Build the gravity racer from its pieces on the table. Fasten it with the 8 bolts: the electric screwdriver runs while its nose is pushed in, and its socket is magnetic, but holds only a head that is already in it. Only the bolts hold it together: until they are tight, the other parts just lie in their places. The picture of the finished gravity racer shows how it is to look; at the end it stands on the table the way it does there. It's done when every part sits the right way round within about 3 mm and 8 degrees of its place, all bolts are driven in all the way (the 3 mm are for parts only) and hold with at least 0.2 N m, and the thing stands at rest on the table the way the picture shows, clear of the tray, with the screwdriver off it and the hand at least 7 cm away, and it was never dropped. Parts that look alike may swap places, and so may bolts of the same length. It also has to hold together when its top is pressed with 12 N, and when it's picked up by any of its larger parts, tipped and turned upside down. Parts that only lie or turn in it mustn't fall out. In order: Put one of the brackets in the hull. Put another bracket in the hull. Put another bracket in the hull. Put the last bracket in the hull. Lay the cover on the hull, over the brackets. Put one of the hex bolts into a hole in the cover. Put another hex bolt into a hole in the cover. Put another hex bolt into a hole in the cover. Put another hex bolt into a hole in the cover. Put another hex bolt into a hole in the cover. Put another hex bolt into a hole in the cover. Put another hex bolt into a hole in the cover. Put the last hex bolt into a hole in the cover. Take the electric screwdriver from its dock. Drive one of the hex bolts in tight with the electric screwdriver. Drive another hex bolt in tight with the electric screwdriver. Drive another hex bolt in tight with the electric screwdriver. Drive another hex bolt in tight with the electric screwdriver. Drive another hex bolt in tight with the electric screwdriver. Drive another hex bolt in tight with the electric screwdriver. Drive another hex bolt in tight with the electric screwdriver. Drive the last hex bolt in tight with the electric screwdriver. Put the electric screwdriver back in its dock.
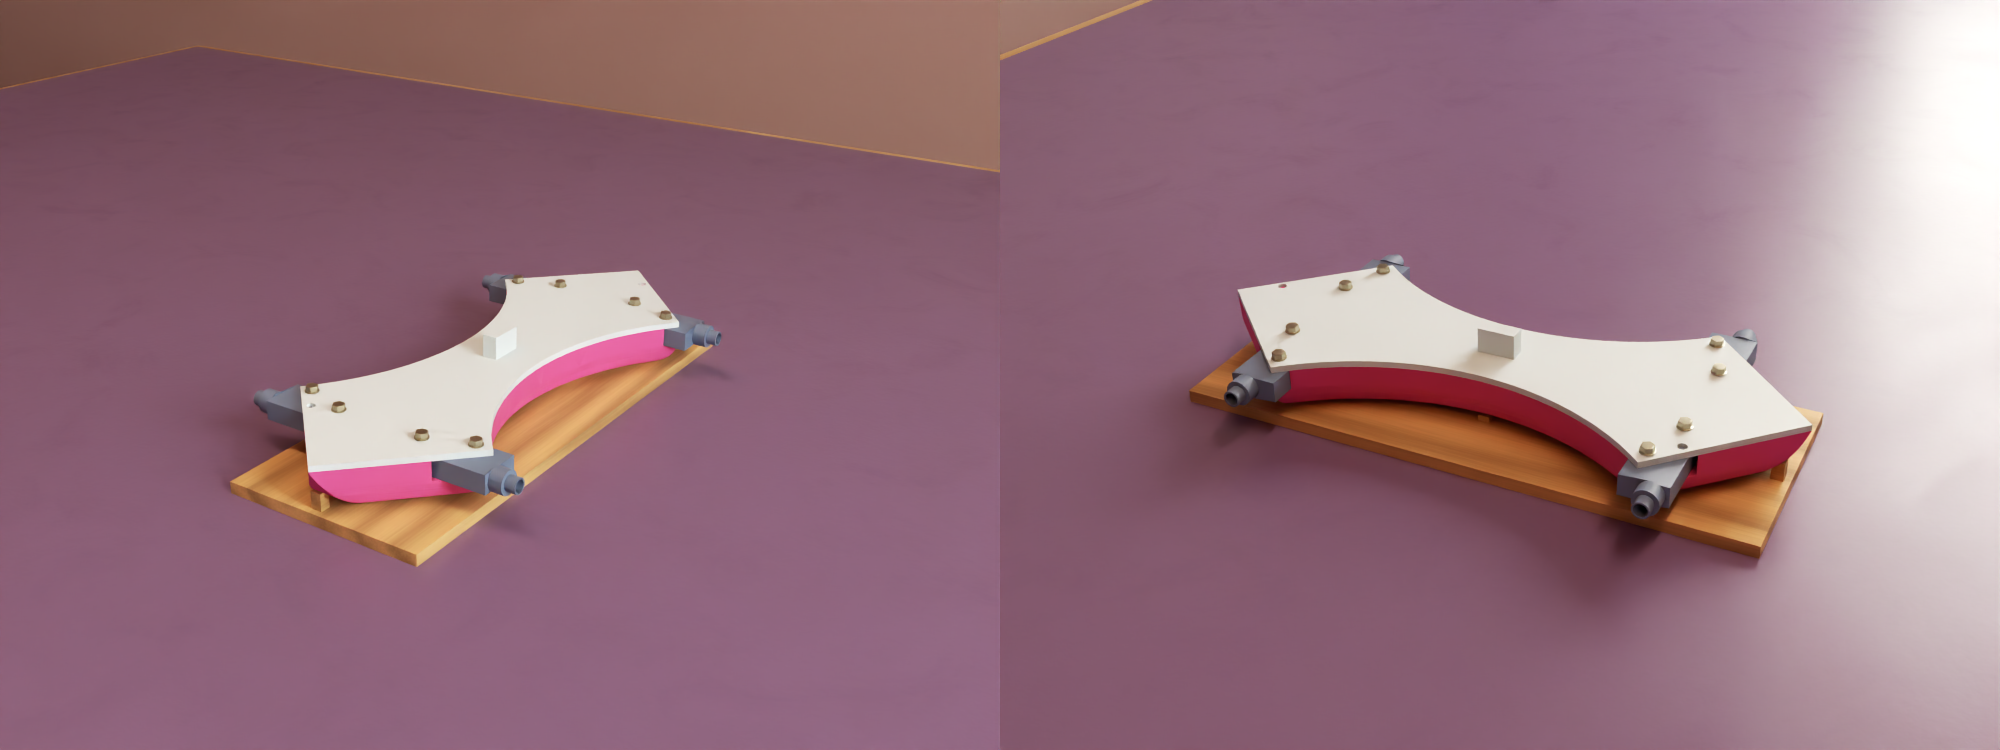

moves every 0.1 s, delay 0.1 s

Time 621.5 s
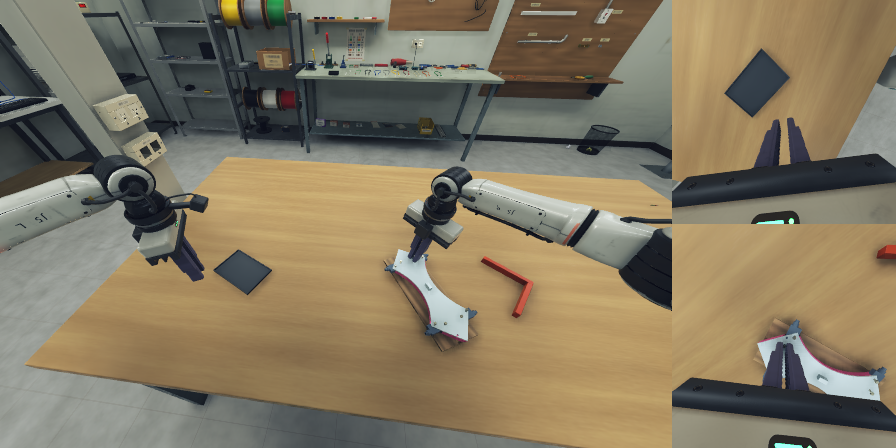C544 R559633353495600506565508425006e604555288 L418617327501600500535500406014e375548265 E500544

R500501500
R500501500500500500514
R500500500500500500507
hold
hold
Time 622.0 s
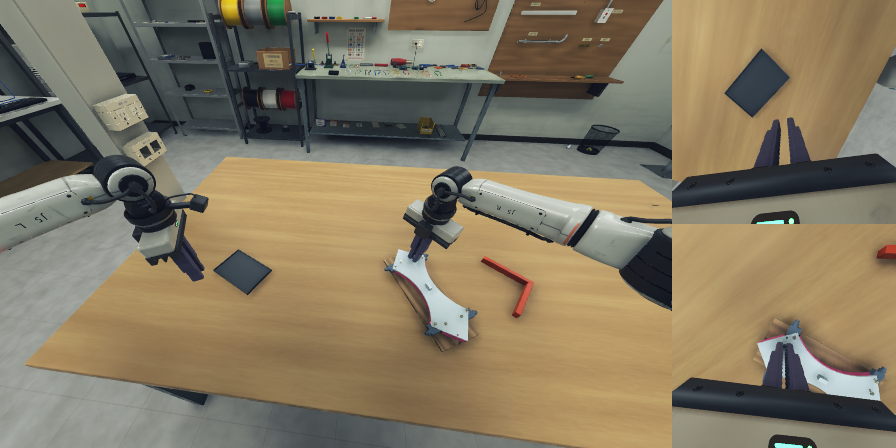C544 R559633352495600506565508425006e604555288 L418617327501600500535500406014e375548265 E500544

hold
hold
hold
hold
hold
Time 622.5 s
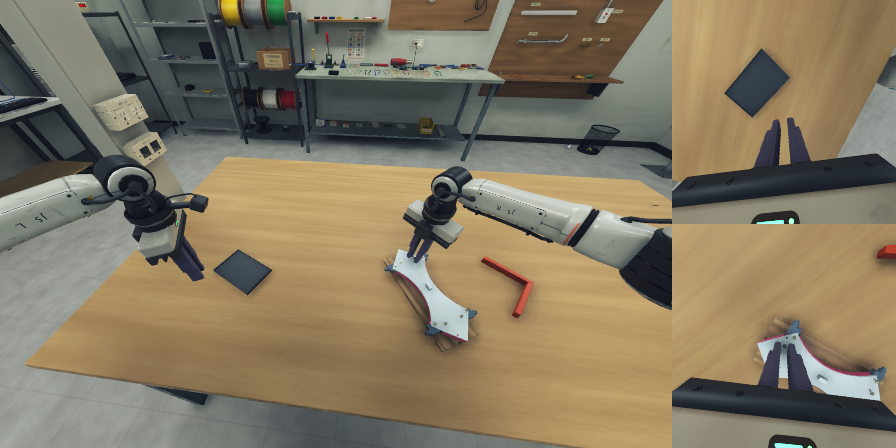C544 R559633352495600506565508425013e604555288 L418617327501600500535500406014e375548265 E500544

hold
hold
hold
hold
hold
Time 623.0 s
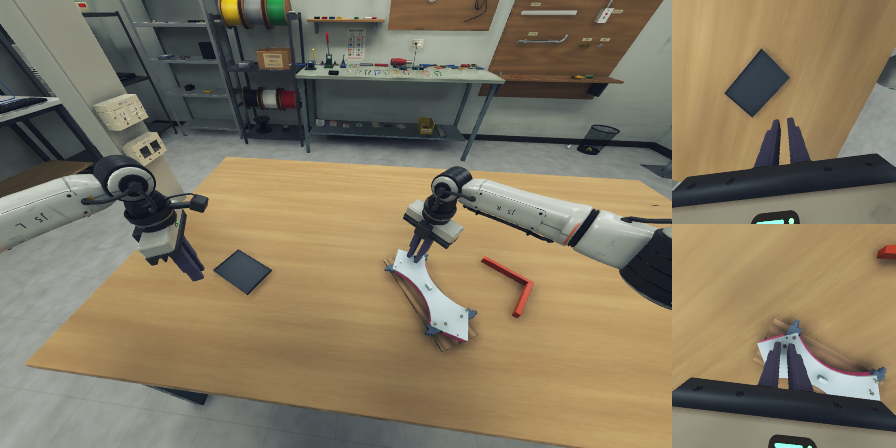C544 R559633352495600506565508425013e604555288 L418617327501600500535500406014e375548265 E500544

hold
hold
hold
hold
hold
